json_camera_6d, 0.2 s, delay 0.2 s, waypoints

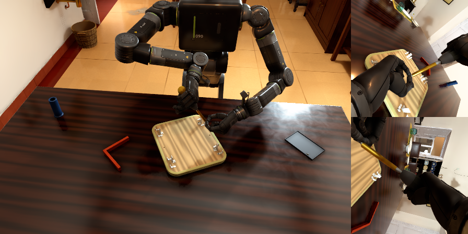R 7 -31 1075, -73 67 8, 43 55 -72, 0, tips 16 52 119, 25 50 126, 5 39 119, -10 38 73, -22 37 70. L 129 24 1178, -93 -2 37, 24 -80 55, 0, tips 17 -39 106, 19 -52 108, 7 -45 64, -10 -42 58, -22 -41 52. Base. Camera 943, -1 -73 -68
{"right": {"position": [0.007, -0.031, 1.075], "rotation": [0.526, 0.493, 0.693, 0.429, 0.549, -0.717], "gripper": 0.000, "thumb": [0.016, 0.052, 0.119], "index": [0.025, 0.050, 0.126], "middle": [0.005, 0.039, 0.119], "ring": [-0.010, 0.038, 0.073], "little": [-0.022, 0.037, 0.070]}, "left": {"position": [0.129, 0.024, 1.178], "rotation": [-0.289, -0.599, -0.746, 0.239, -0.800, 0.550], "gripper": 0.000, "thumb": [0.017, -0.039, 0.106], "index": [0.019, -0.052, 0.108], "middle": [0.007, -0.045, 0.064], "ring": [-0.010, -0.042, 0.058], "little": [-0.022, -0.041, 0.052]}, "base": [0.000, 0.000, 0.000]}

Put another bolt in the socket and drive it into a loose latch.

{"right": {"position": [0.007, -0.031, 1.075], "rotation": [0.522, 0.493, 0.695, 0.429, 0.553, -0.714], "gripper": 0.000, "thumb": [0.027, 0.069, 0.109], "index": [0.017, 0.030, 0.116], "middle": [0.005, 0.037, 0.118], "ring": [-0.010, 0.040, 0.066], "little": [-0.021, 0.039, 0.060]}, "left": {"position": [0.125, 0.018, 1.174], "rotation": [-0.288, -0.597, -0.749, 0.236, -0.802, 0.549], "gripper": 0.000, "thumb": [0.021, -0.062, 0.090], "index": [0.024, -0.031, 0.091], "middle": [0.007, -0.044, 0.066], "ring": [-0.011, -0.043, 0.057], "little": [-0.022, -0.041, 0.052]}, "base": [0.000, 0.000, 0.000]}
